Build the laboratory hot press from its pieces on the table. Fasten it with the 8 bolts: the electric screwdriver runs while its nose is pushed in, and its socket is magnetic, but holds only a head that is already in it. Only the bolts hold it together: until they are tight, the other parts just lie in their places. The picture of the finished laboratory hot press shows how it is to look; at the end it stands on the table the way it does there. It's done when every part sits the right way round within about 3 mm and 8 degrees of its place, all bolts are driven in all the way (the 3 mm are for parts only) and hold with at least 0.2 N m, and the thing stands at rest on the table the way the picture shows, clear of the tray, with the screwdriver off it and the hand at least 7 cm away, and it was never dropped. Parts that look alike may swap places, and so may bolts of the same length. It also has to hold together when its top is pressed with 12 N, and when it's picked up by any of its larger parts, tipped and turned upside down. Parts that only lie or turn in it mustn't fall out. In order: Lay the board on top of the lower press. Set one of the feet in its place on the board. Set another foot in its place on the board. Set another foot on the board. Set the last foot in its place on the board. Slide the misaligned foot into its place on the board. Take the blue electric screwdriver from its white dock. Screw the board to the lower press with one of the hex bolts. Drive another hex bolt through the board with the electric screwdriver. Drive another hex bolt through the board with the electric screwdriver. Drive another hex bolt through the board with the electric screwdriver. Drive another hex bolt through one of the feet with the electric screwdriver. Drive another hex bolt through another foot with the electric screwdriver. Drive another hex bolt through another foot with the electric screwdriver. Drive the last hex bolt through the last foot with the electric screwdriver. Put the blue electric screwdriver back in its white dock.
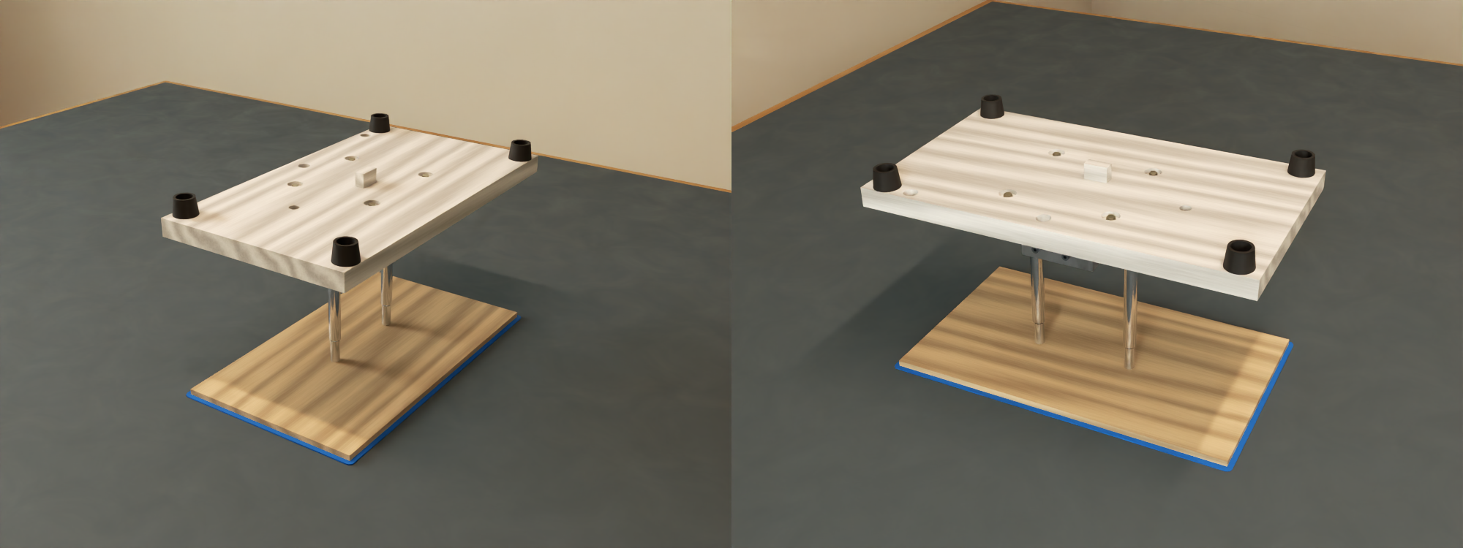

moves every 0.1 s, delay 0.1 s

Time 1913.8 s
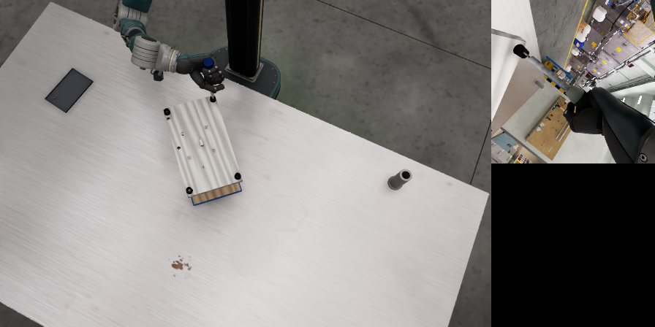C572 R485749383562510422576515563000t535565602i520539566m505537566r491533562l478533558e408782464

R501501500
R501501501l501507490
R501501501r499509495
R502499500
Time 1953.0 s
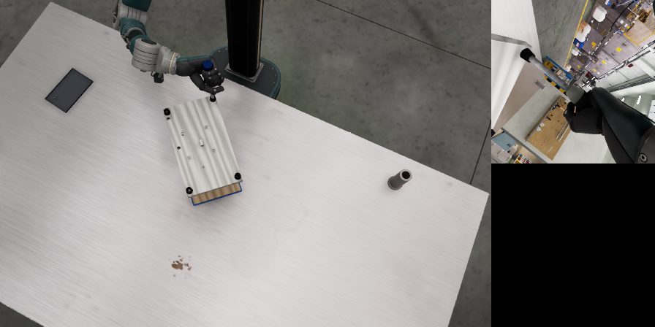C572 R484751383562510422577514563000t535565602i520539566m505537566r491533562l478533558e408782466

R502500499
R503500499
R503500500
R503500502i500506491
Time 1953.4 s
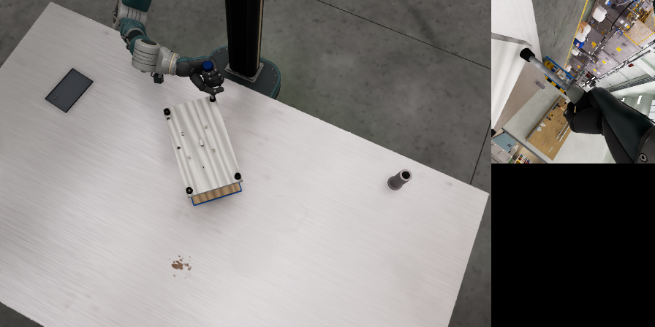C572 R484751382562510422576515563000t535565602i520539566m505537566r491533562l478533558e408782466

hold
R501500502
Rm500508495
hold
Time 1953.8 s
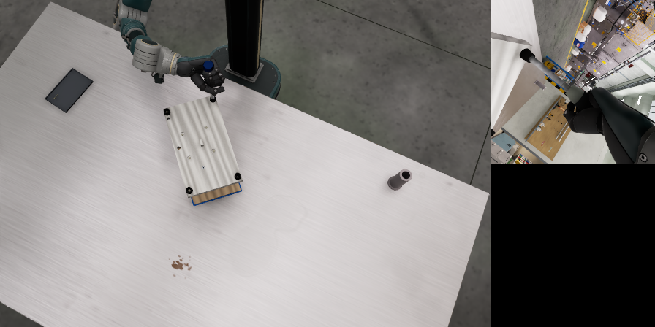C572 R485751383562510422576515563000t535565602i520539566m505537566r491533562l478533558e408782466

R501501500
Rl500506491
hold
hold
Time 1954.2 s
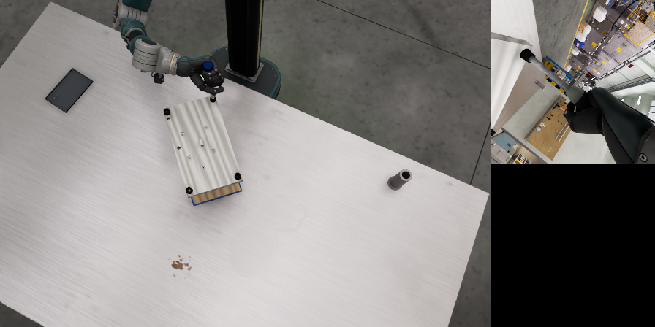C572 R485751383562510422576515563000t535565602i520539566m506537566r491533562l478533558e408782466

Re504503500
R501500501
hold
R501501501
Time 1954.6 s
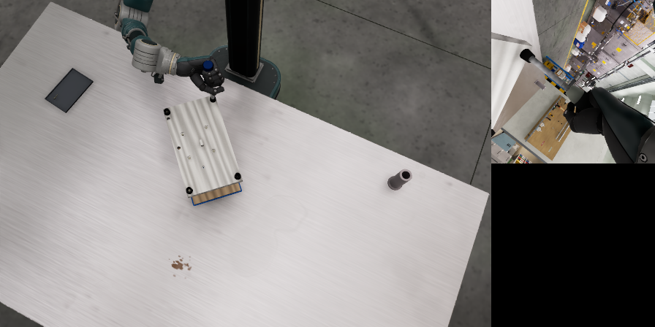C572 R484751383562510422576515563000t535565602i520539566m506537566r491533562l478533558e409783466

R501502501
R501503501l501507491
hold
R501504500
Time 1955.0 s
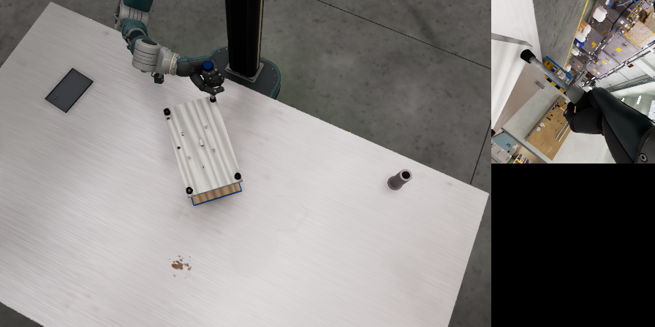C572 R484752383562510422576515563000t535565602i520539566m506537566r491533562l478533558e409783466

R501504500499500500500
hold
R501503501499500499500
hold
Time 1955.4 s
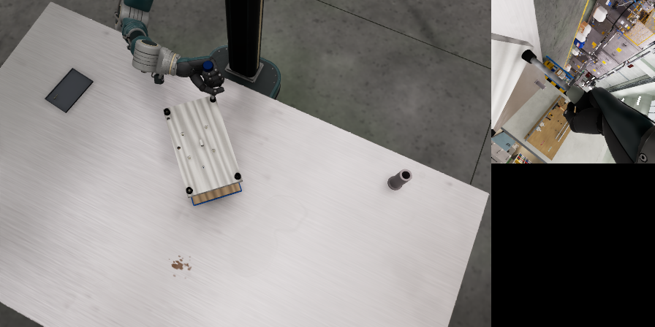C572 R484752383562509422577515563000t535565602i520539566m506537566r491533562l478533558e409784467

R502504500
R502504500
hold
hold
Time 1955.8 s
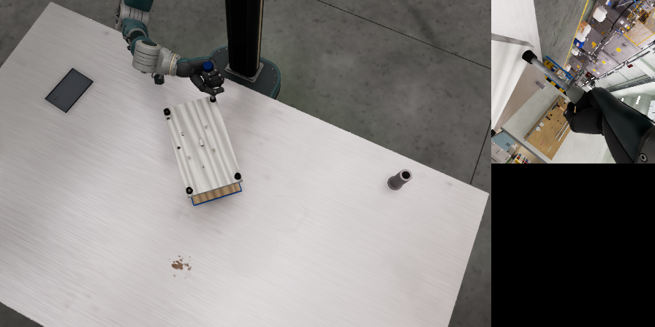C572 R484752383562509422576515563000t535565602i520539566m506537566r491533562l478533558e409784467

hold
Rl500506491
R502504501
hold
